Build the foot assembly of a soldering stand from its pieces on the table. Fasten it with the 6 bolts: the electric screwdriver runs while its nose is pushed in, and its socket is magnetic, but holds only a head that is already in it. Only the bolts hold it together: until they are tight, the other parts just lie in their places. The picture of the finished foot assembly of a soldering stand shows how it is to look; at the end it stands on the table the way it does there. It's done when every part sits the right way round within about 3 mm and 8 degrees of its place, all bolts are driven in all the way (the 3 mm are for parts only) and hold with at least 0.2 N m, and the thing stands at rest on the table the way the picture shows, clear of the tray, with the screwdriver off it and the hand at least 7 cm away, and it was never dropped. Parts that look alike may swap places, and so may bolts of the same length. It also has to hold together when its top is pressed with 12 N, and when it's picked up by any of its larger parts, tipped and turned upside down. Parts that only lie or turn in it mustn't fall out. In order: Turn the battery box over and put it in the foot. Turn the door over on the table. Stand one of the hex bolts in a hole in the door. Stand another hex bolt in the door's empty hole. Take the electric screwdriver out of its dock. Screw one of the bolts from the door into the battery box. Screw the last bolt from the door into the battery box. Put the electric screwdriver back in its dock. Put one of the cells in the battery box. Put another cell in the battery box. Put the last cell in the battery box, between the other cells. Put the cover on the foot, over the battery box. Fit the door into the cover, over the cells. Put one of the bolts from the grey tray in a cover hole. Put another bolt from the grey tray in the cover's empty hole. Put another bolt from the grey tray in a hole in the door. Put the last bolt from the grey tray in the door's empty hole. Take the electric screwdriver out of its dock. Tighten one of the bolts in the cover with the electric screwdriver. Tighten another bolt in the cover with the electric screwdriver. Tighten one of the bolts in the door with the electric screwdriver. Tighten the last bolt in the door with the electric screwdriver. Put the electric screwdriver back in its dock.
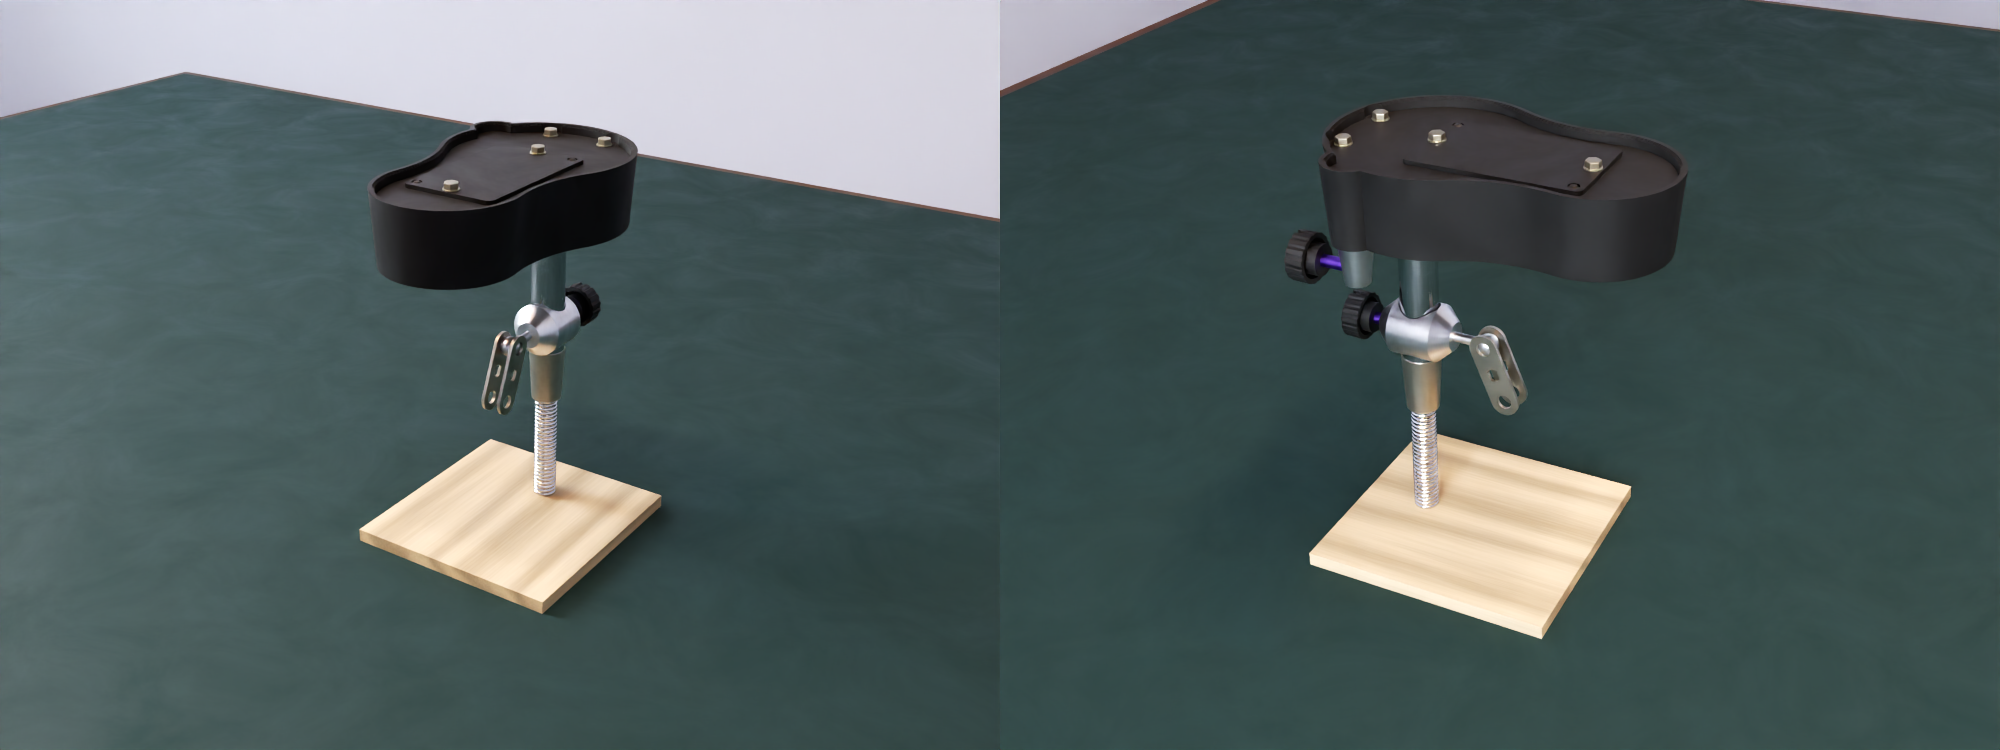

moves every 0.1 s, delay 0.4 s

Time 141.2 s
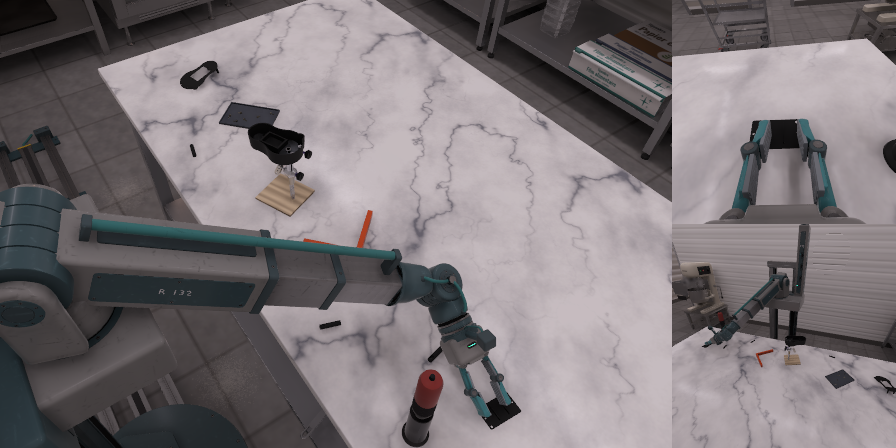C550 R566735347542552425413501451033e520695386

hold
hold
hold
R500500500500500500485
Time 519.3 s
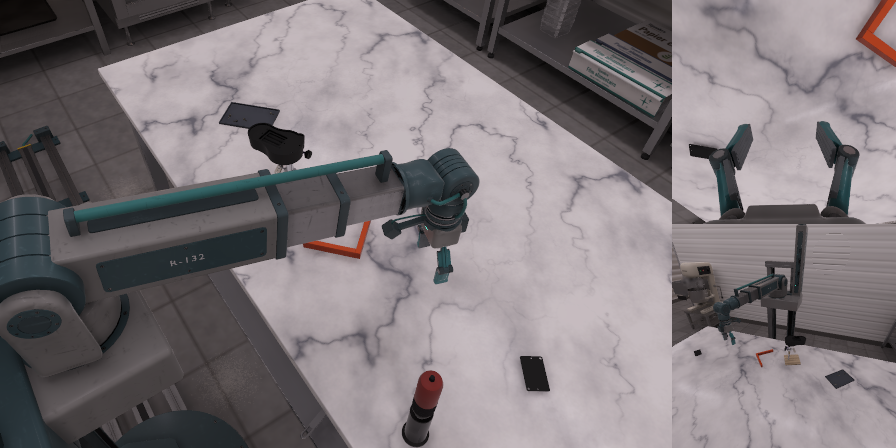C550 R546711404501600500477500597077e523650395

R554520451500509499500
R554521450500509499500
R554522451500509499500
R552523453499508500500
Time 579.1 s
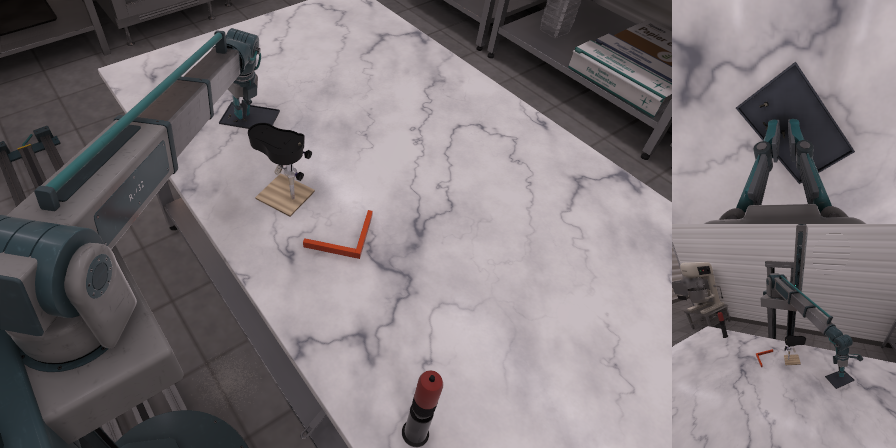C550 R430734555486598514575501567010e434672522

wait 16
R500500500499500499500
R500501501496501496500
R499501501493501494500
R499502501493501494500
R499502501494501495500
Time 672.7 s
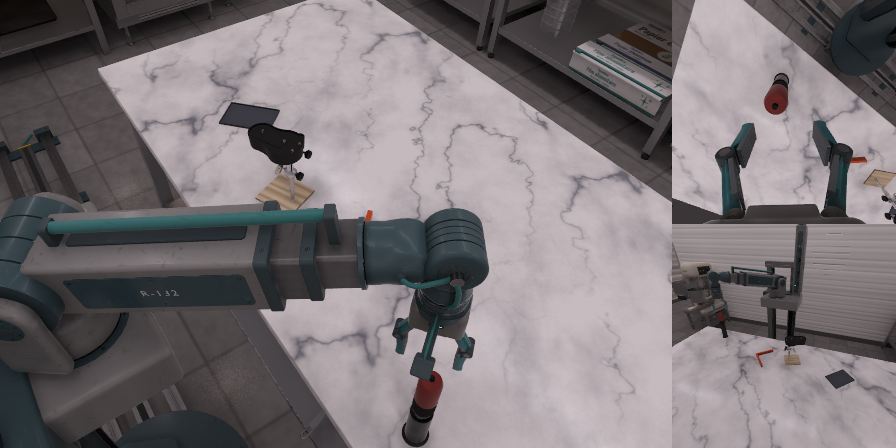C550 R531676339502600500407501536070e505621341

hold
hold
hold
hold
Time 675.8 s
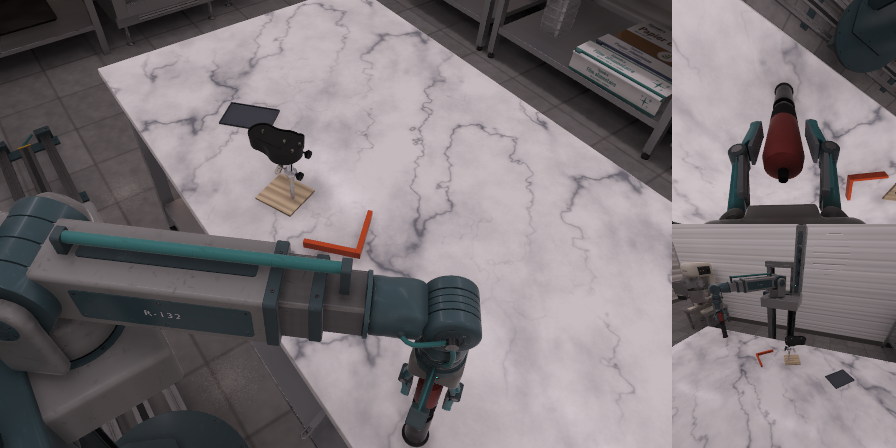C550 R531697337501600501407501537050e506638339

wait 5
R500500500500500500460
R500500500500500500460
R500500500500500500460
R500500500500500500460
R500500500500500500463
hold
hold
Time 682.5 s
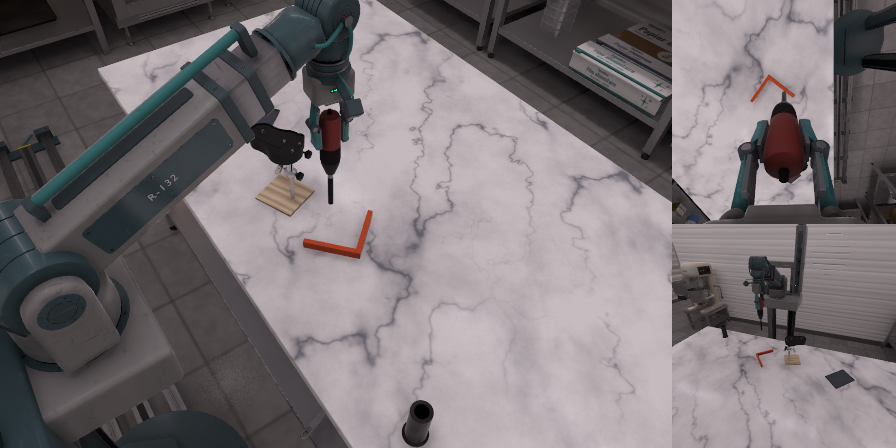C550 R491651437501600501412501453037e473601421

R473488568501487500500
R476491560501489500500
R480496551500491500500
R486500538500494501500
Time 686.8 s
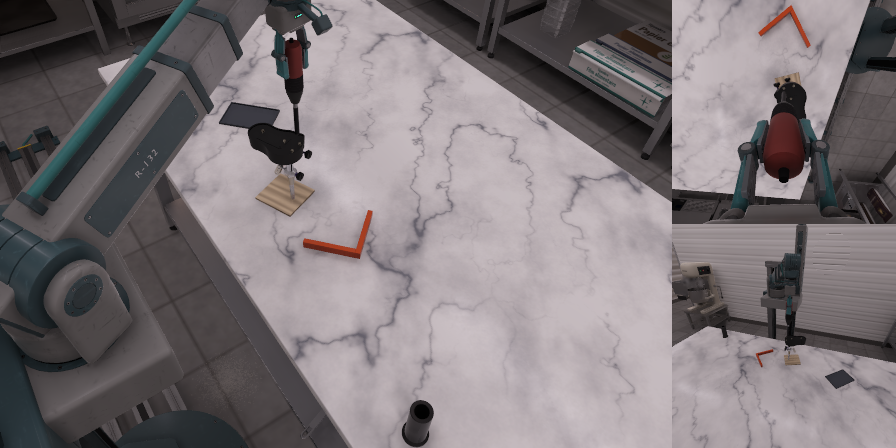C550 R475648479500600501428501430037e463597458

R501506499
R501504499
hold
hold
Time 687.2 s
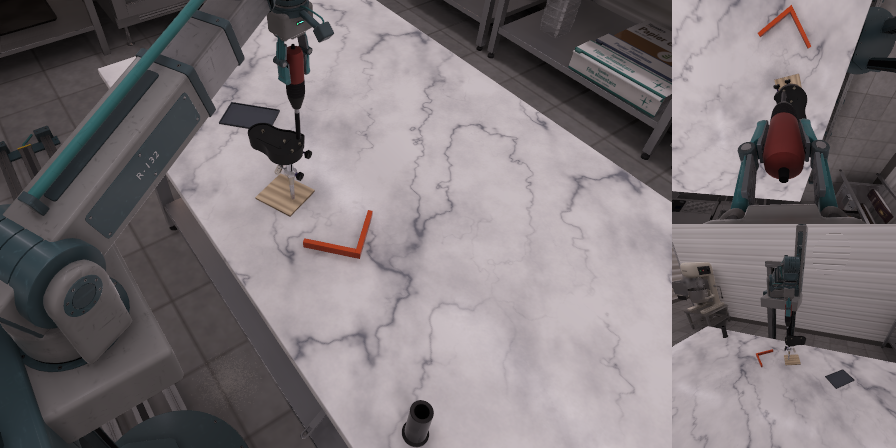C550 R476651478500600501428501430037e463600458

hold
hold
hold
hold
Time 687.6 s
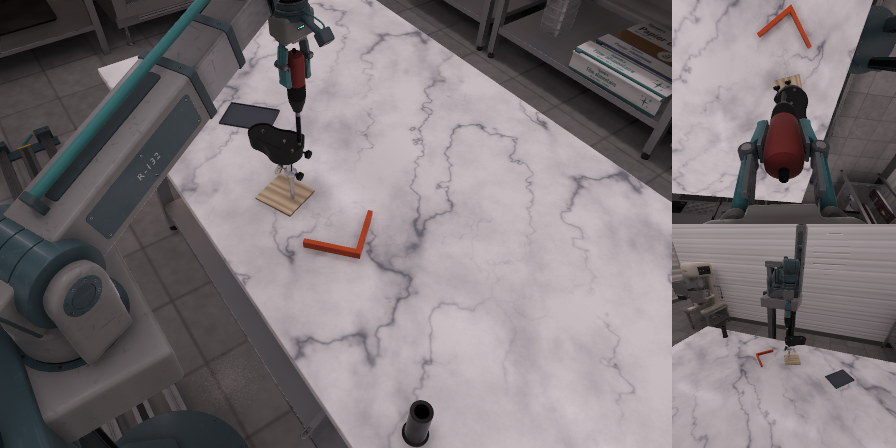C550 R476652478500600501428501431037e463601457

hold
hold
hold
R500498499501499500500
R500498498
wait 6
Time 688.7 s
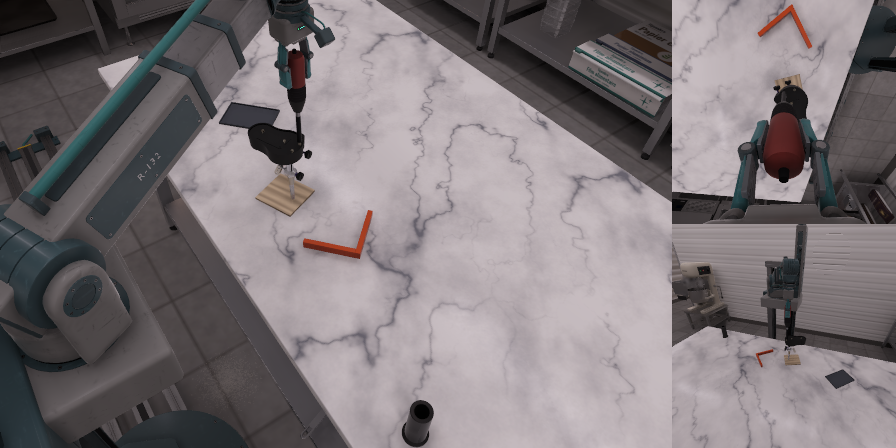C550 R476652478500600502428501430037e463601457

hold
R500499500
R500501500
R500502500
R500503500
R500503500
R500503500
R500503500
R500503500
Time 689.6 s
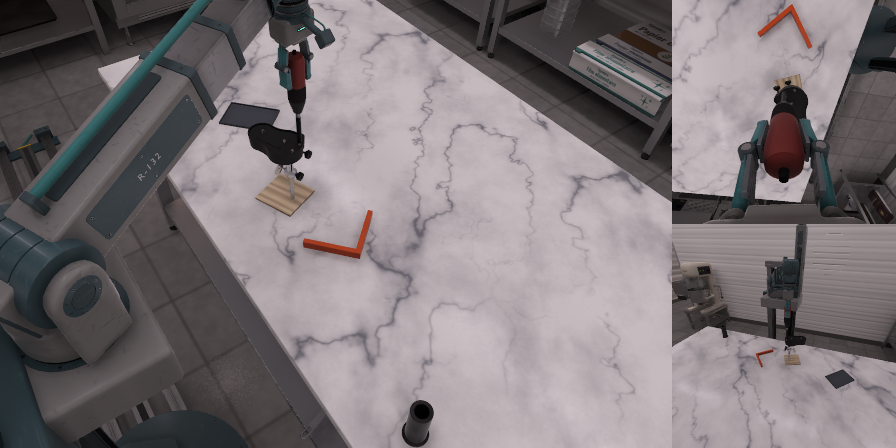C550 R476653478500600502428501430037e463601457

R500503500
hold
hold
hold
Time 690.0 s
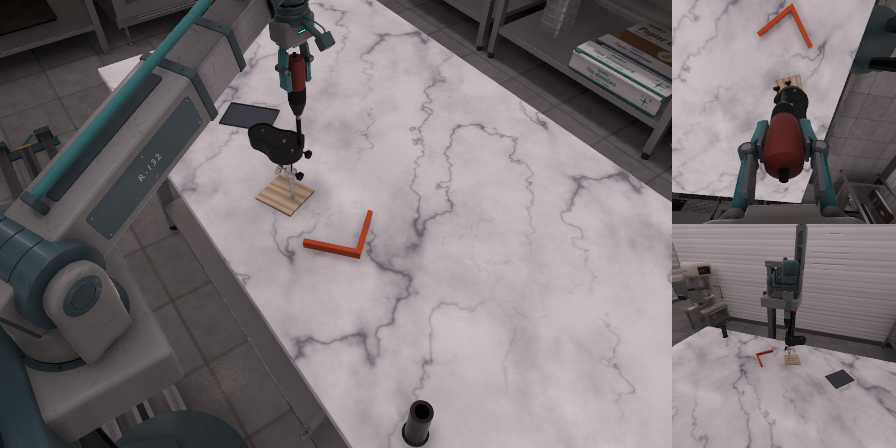C550 R476654478500600502428501430037e463602457

hold
R500502500
hold
R500503500
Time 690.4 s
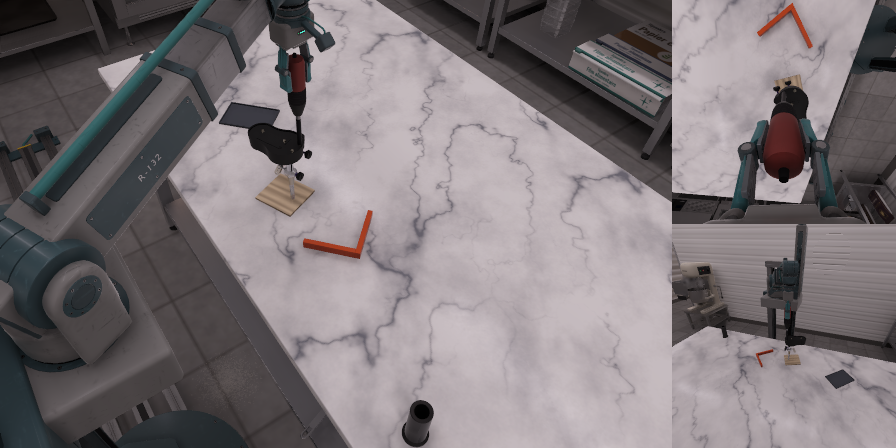C550 R476654478500600502428501430037e463602457

hold
hold
R500502500
hold
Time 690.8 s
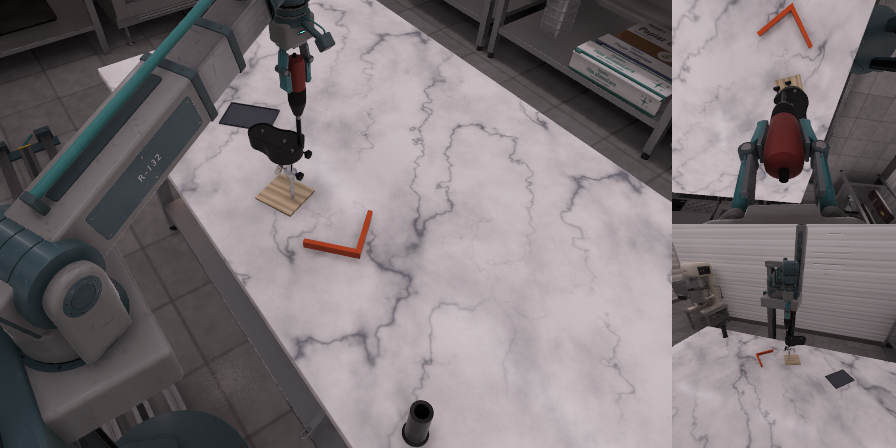C550 R476654478500600502428501430037e463603457

hold
R500503500
hold
hold
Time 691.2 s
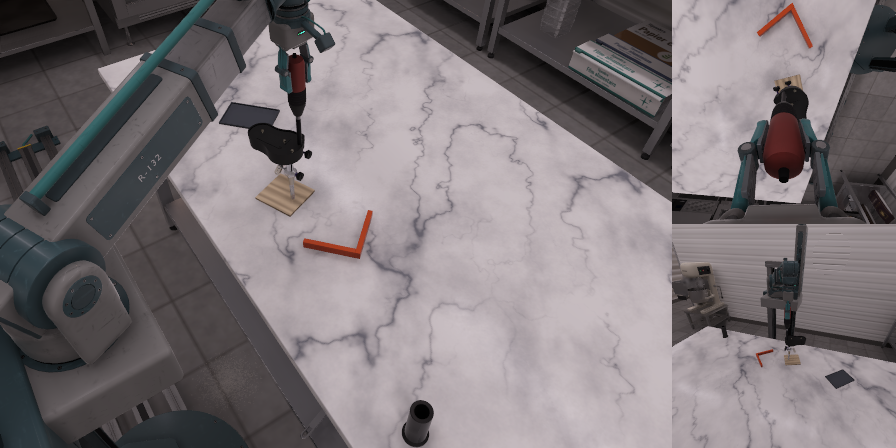C550 R476655478500600502428501430037e463603456

R500502500
hold
R500502500
R500503500
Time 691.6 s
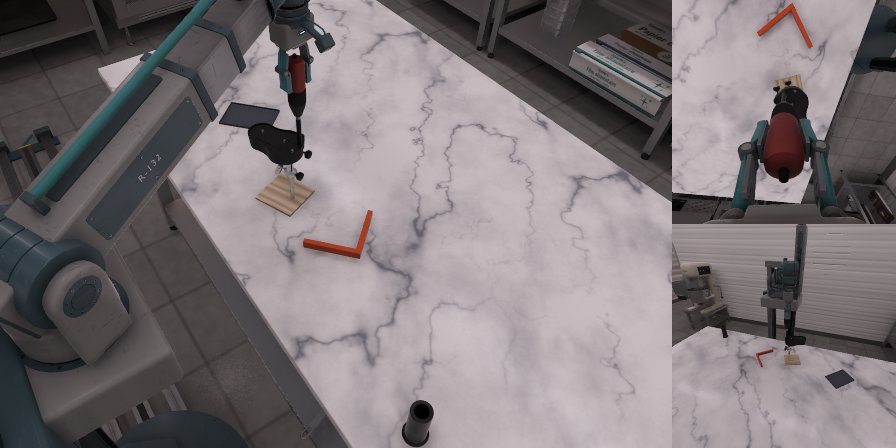C550 R476655478500600502428501430037e463603456

hold
hold
hold
hold
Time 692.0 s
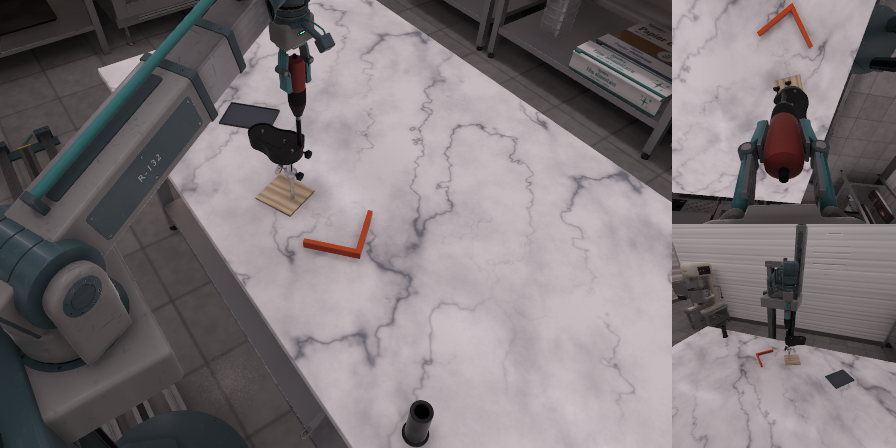C550 R476655478500600502428501430037e463603456

hold
hold
R500503500
hold
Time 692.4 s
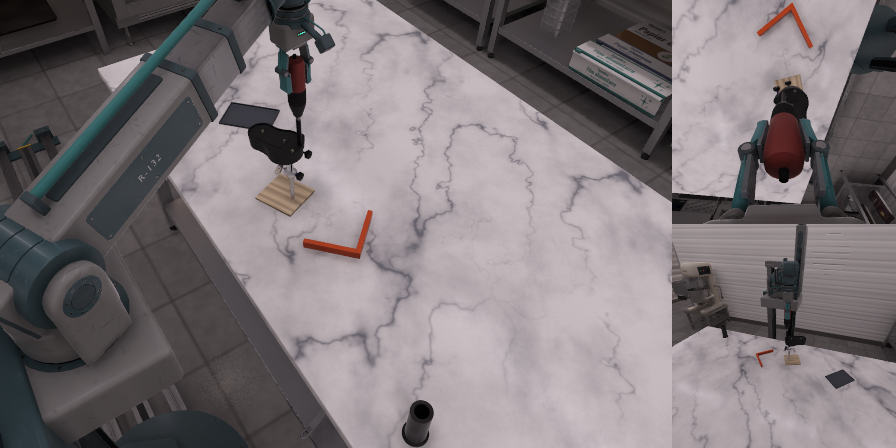C550 R476655478500600502428501430037e463603456

hold
hold
hold
hold
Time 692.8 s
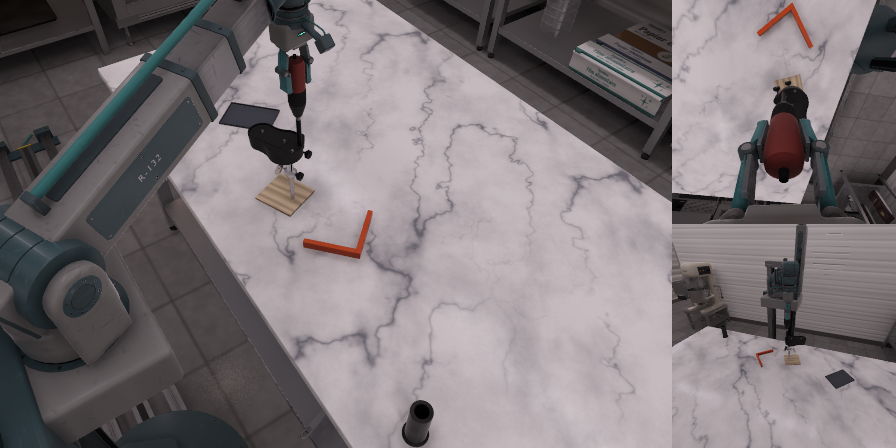C550 R476655478500600502428501430037e463603456

R500503500
hold
hold
hold
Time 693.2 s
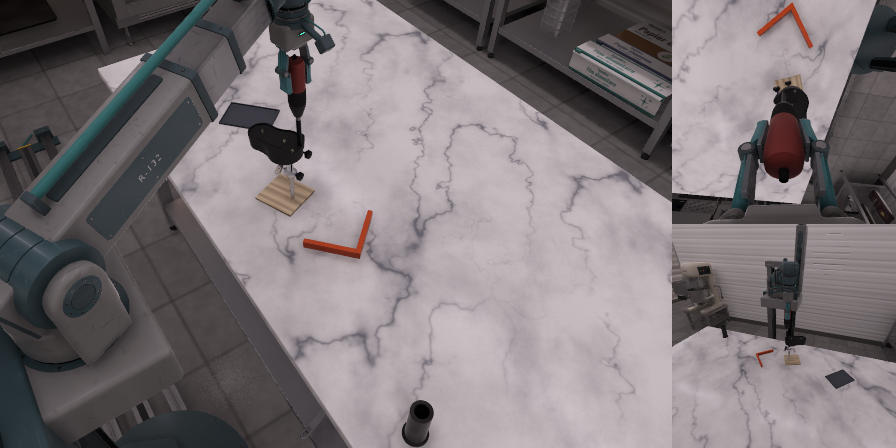C550 R476655478500600502428501430037e463603456

hold
hold
hold
hold
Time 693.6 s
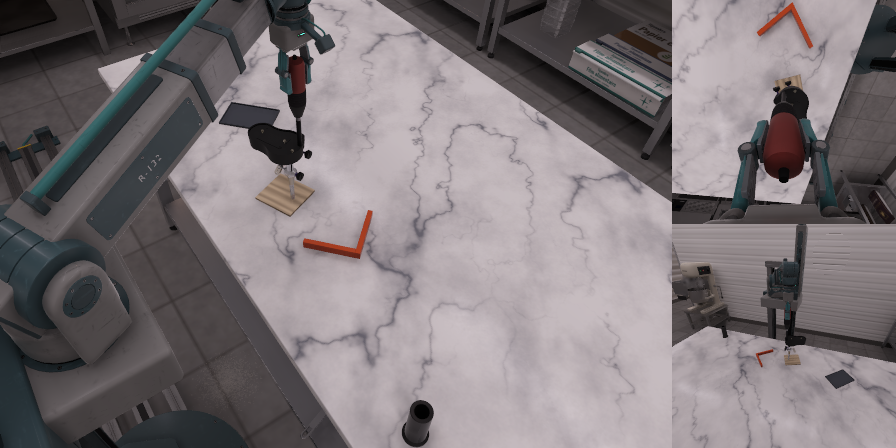C550 R476655478500600502429501430037e463603456

hold
hold
hold
hold
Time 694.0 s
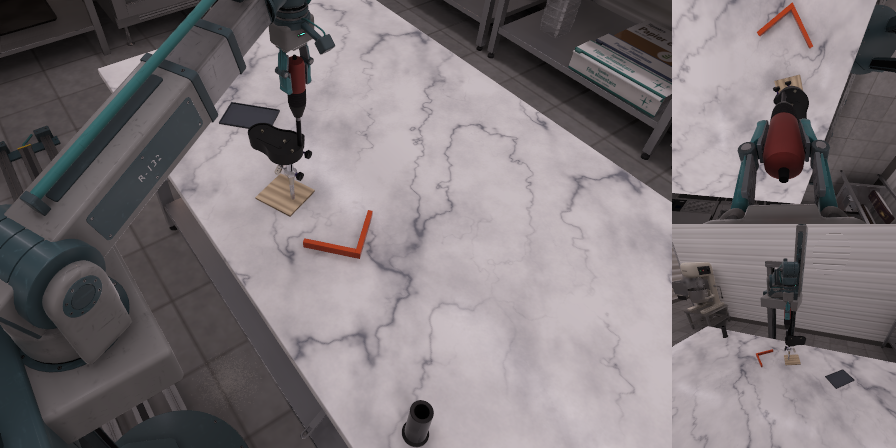C550 R476655478500600502429501430037e463603456

hold
hold
hold
hold
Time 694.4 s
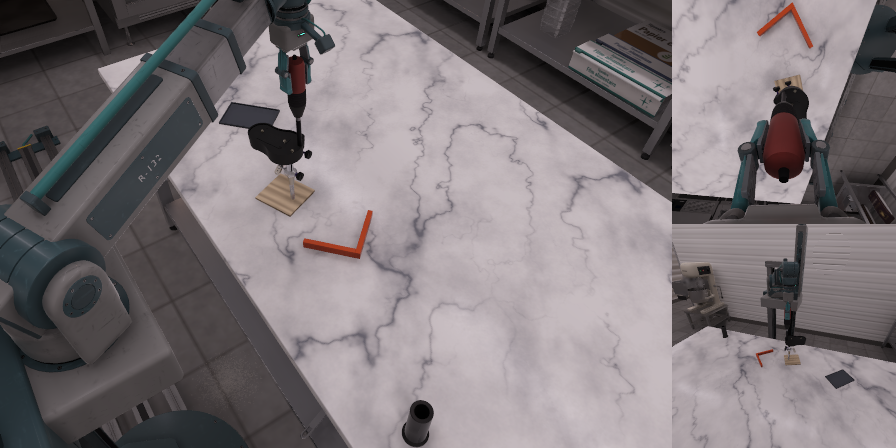C550 R476655478500600502429501430037e463603456

hold
hold
hold
hold
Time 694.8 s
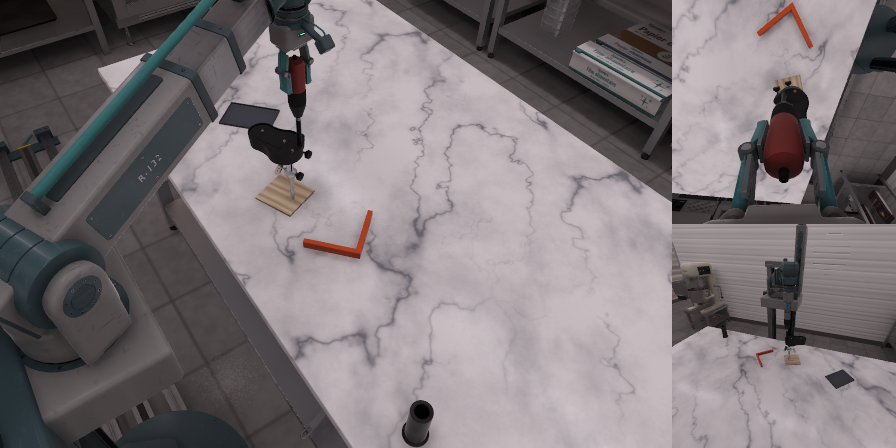C550 R476655478500600502429501430037e463603456

hold
hold
hold
hold
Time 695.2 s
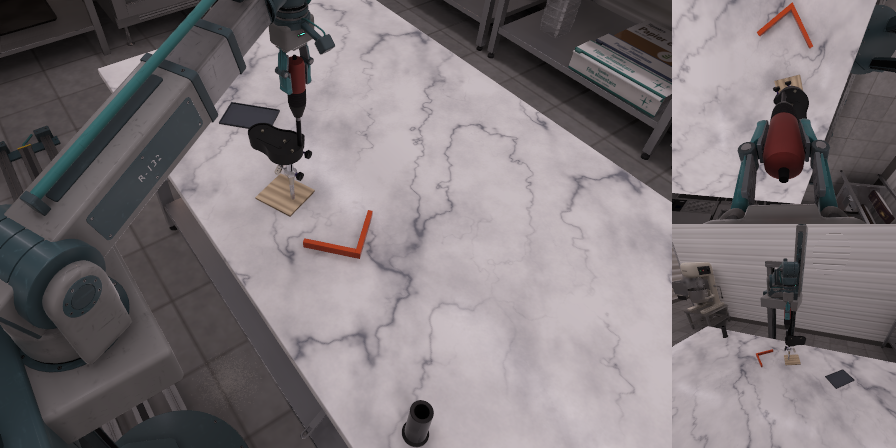C550 R476655478500600502429501430037e463603456

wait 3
R500500499
R499498500
R499494500
R499491500
R500487500
R499482498
R498482496
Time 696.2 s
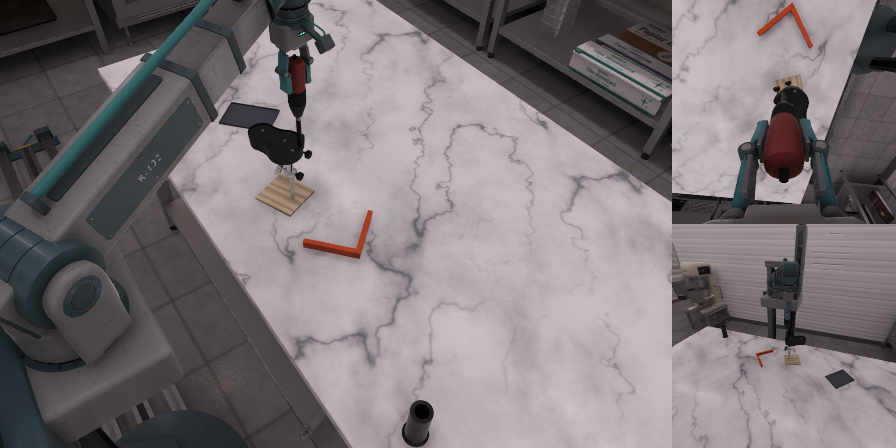C550 R476655478500600502429501430037e463603456

R495486493
R492490490
R491496488
R491502487499500500500
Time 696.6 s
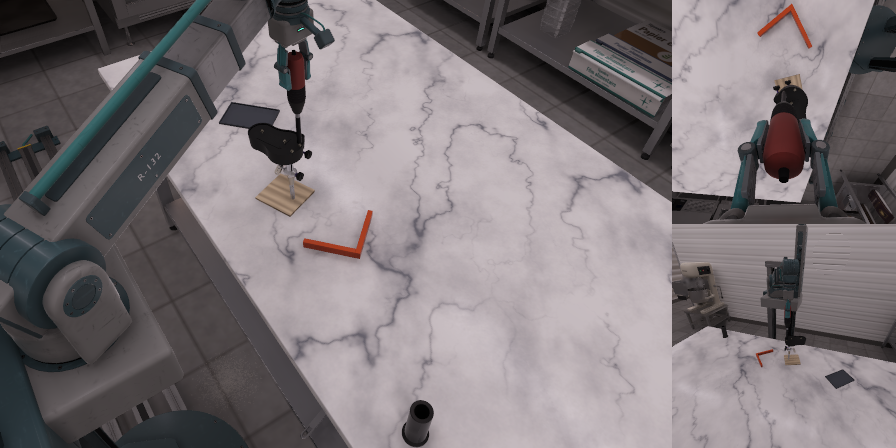C550 R476651478500600502428501430037e463599456

R493506490
R496508494
R498506497
R499504499
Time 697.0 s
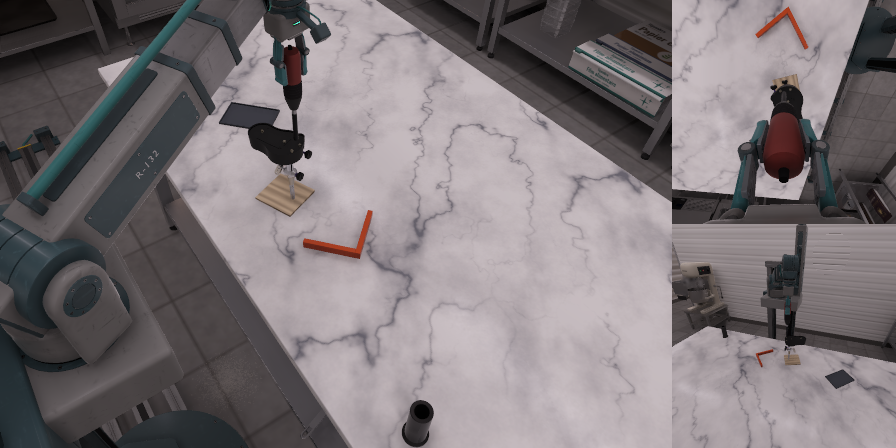C550 R474649475500600502428501430037e461598453

hold
hold
hold
hold
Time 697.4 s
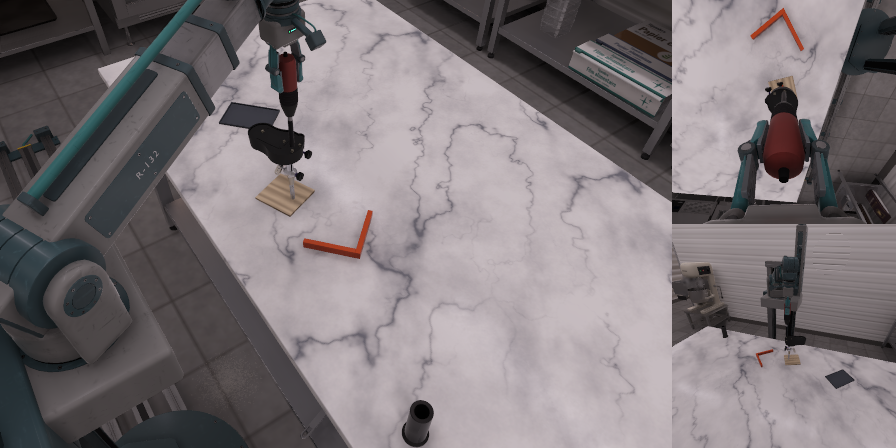C550 R472651473500600501428501430037e460600452

hold
hold
hold
hold
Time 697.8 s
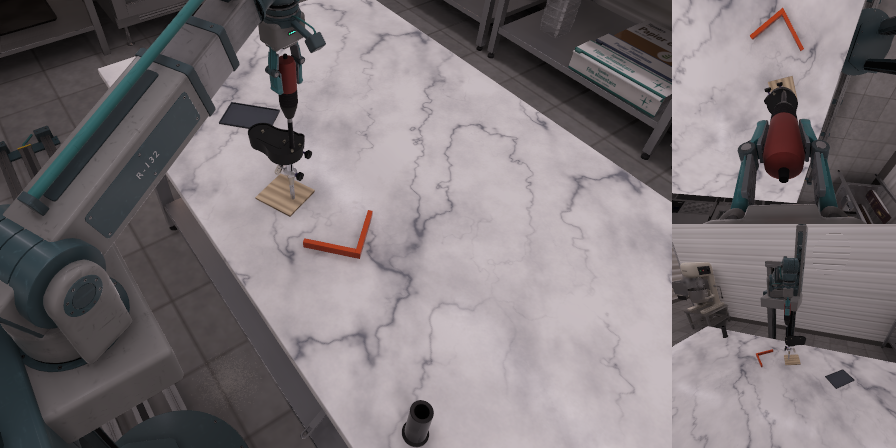C550 R472652473500600501428501430037e460601452

hold
hold
hold
hold
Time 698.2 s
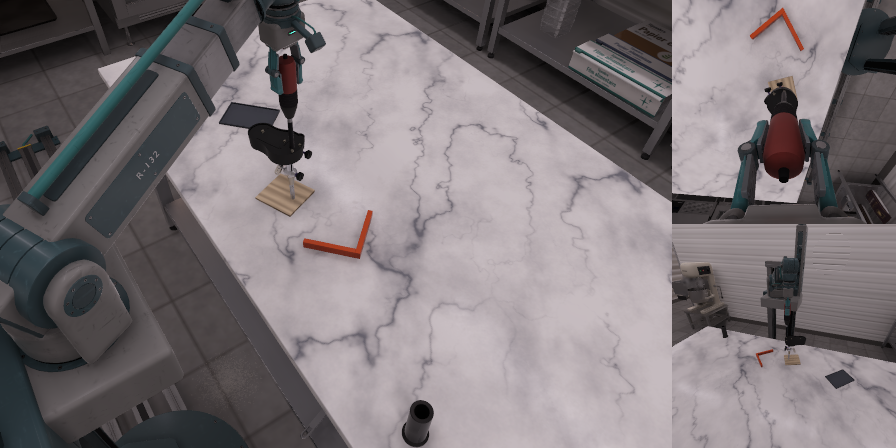C550 R472652473500600501428501430037e460601452

hold
hold
hold
hold
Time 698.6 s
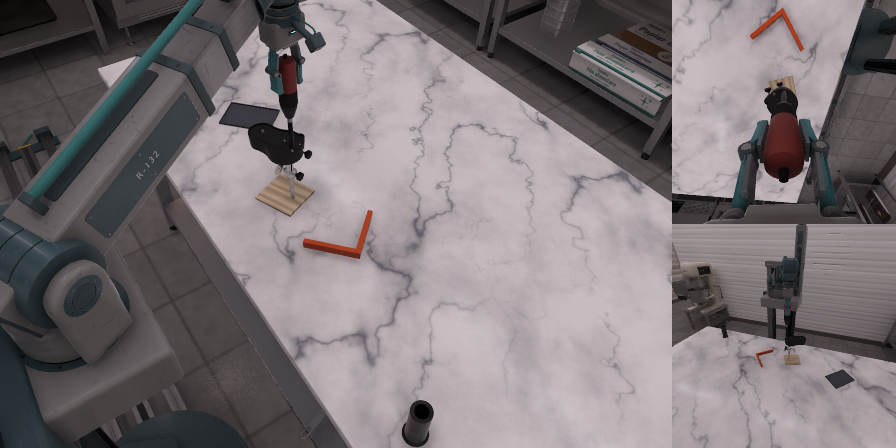C550 R472652473500600501428501430037e460601452

hold
hold
hold
hold
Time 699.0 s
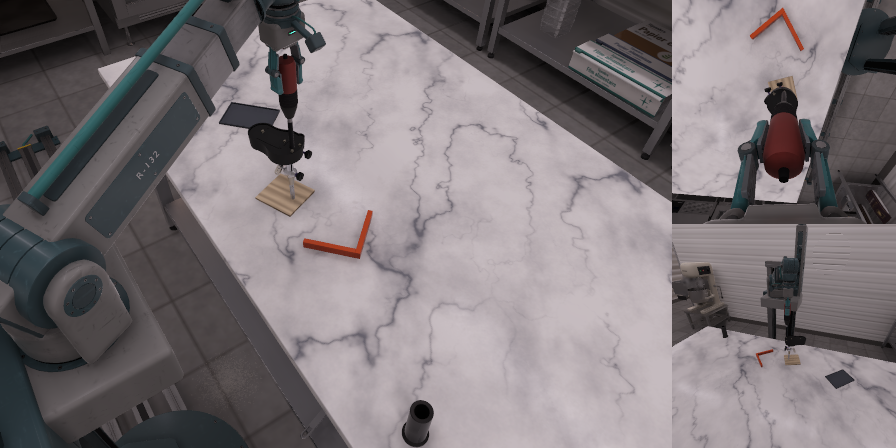C550 R472652473500600501428501430037e460601452

hold
hold
R500499500500500499500
R499499499
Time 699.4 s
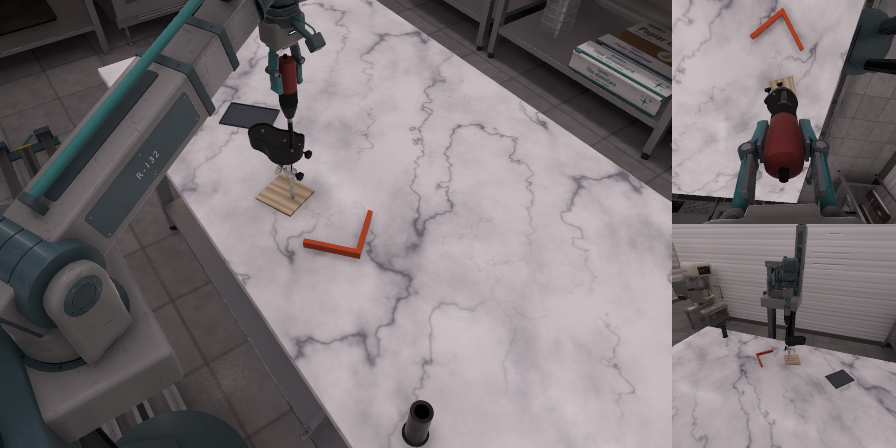C550 R472652473500600501428501430037e460601452

hold
hold
hold
hold
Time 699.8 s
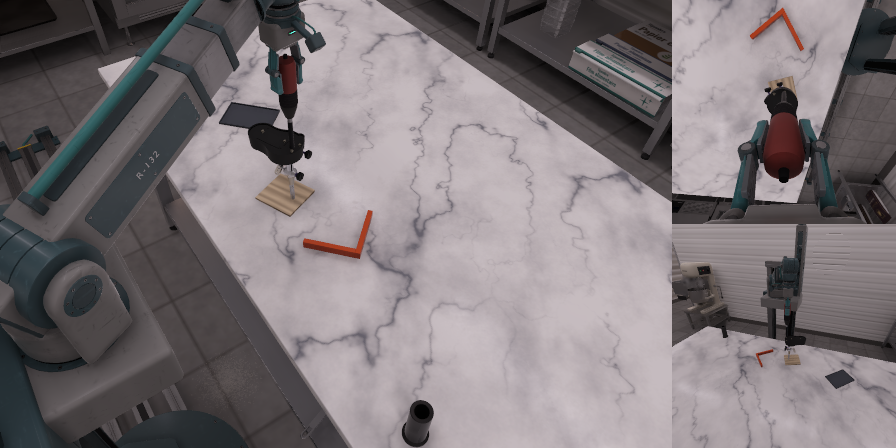C550 R472652473500600501428501430037e459601452

hold
hold
hold
hold
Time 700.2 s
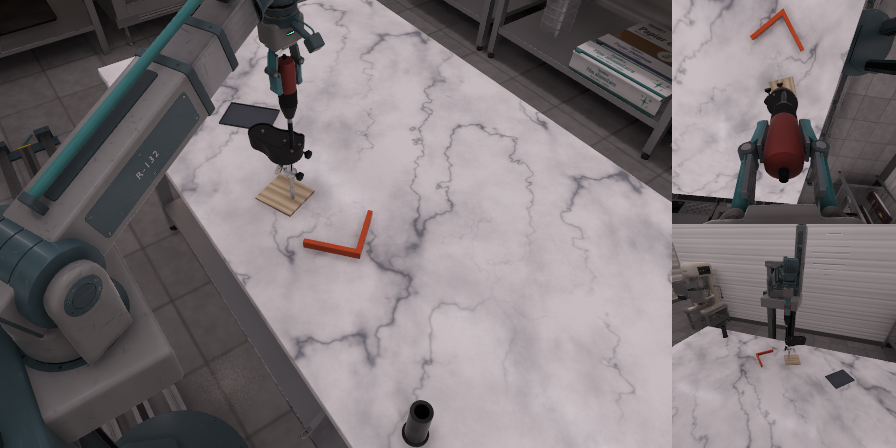C550 R472652473501600501428501430037e459601452

R500500500
R500501500
R500502500
R500502500
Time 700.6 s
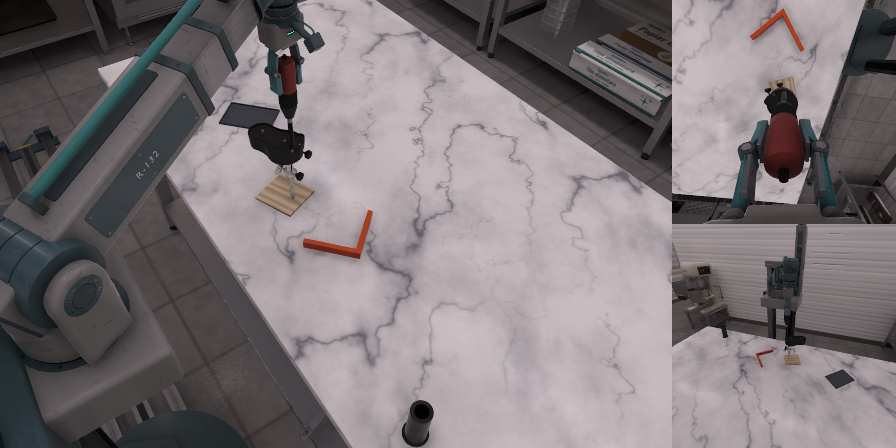C550 R472652473501600501428501430037e459601452

R500502500
R500503500
R500503500
R500503500
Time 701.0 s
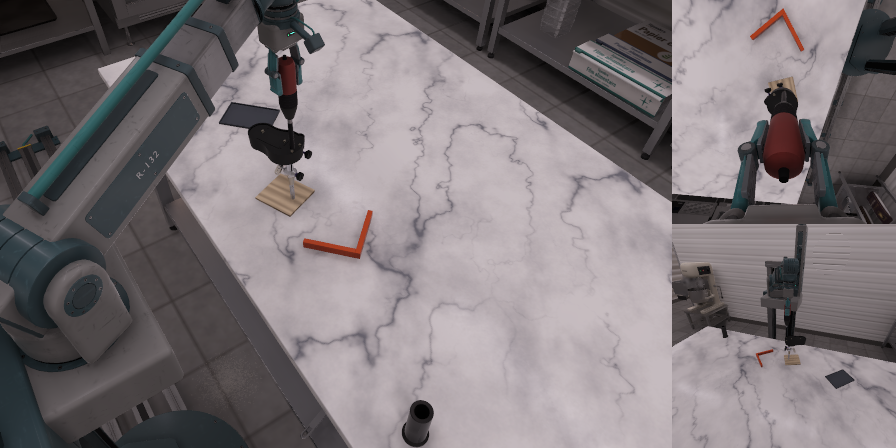C550 R472652473501600501428501430037e459601452

R500503500
hold
hold
hold
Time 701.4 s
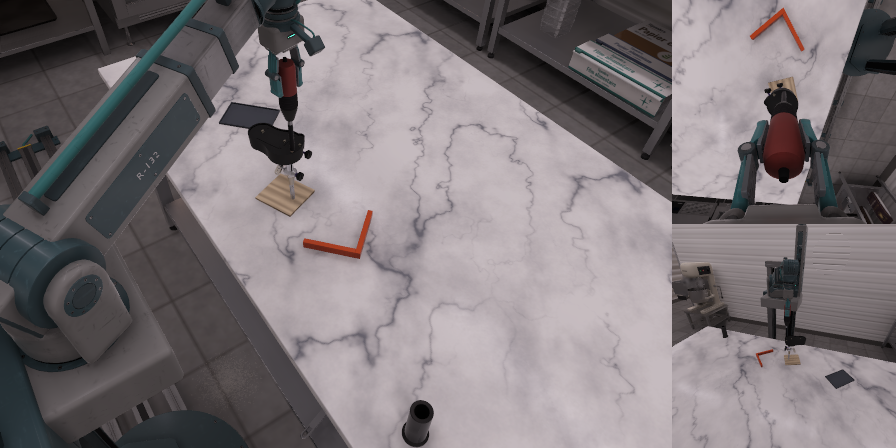C550 R472653473501600501428501430037e459602452

hold
R500502500
hold
R500503500
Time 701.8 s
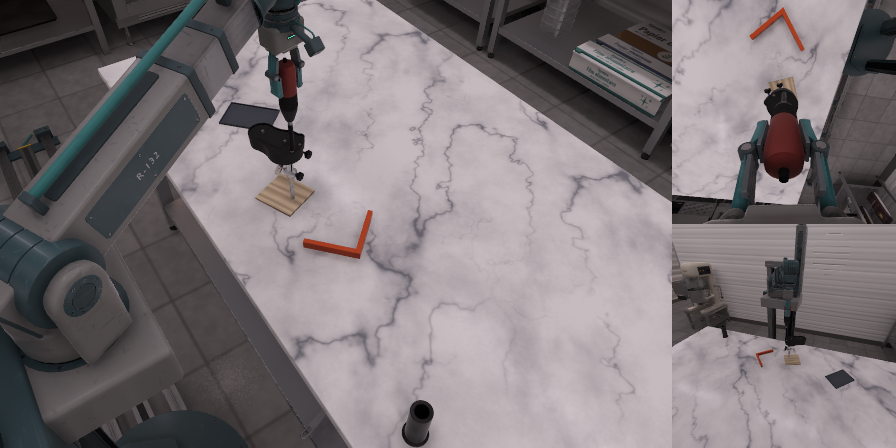C550 R472654473501600501428501430037e459602452

hold
R500502500
hold
R500502502
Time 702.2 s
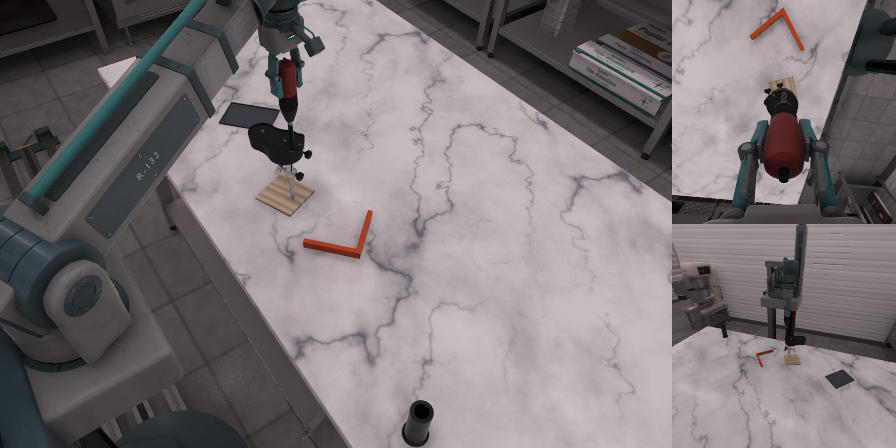C550 R472654473501600501428501430037e459602452

hold
hold
hold
R500502500
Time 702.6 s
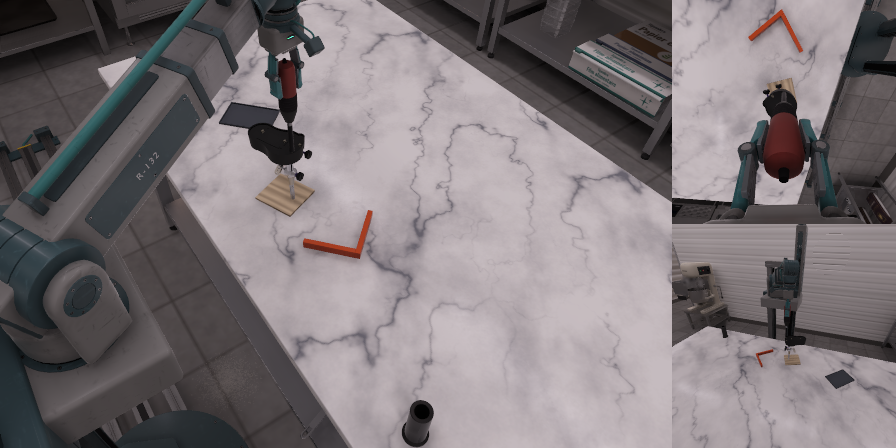C550 R472654473500600501428501430037e459602452

hold
hold
hold
hold
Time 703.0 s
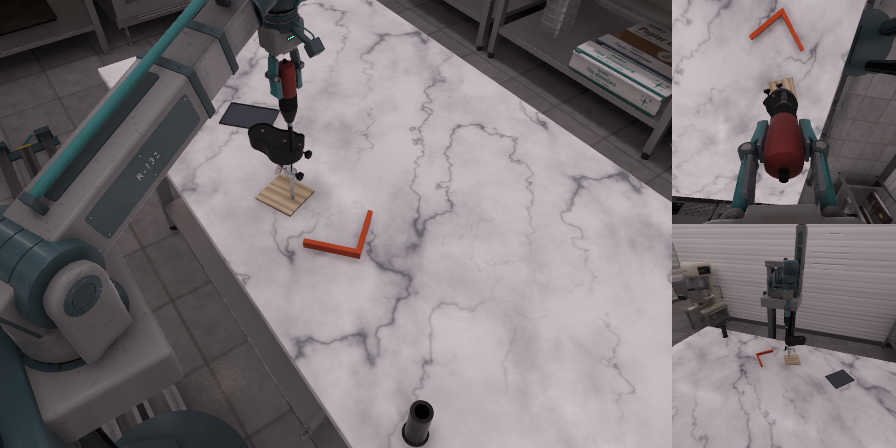C550 R472654473501600501428501430037e459603452

R501502500
hold
hold
R500502500
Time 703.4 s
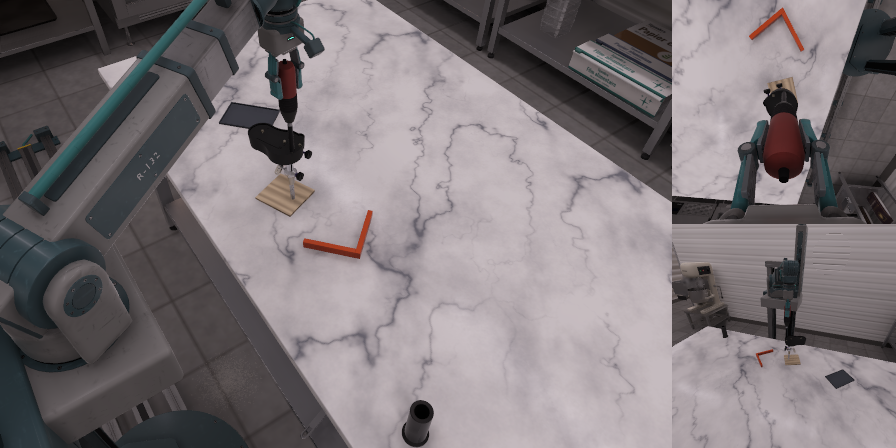C550 R472654472501600501428501430037e459603452

hold
hold
R500502501
hold
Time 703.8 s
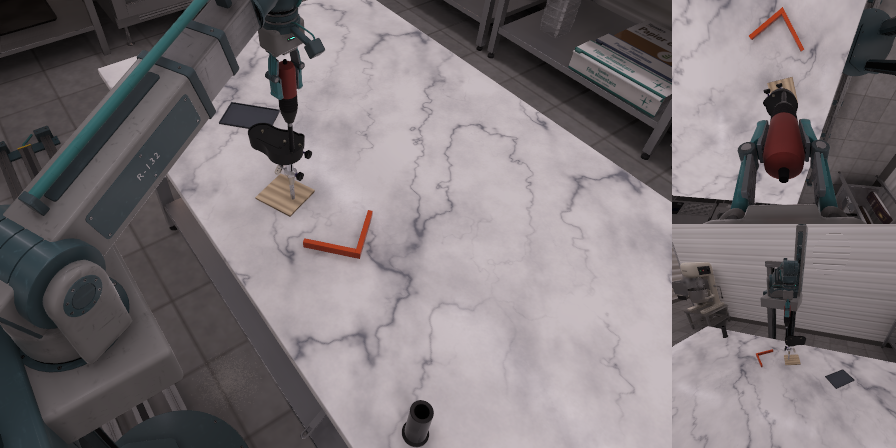C550 R472654472500600501428501430037e459603452

hold
R500502500
hold
R500502500
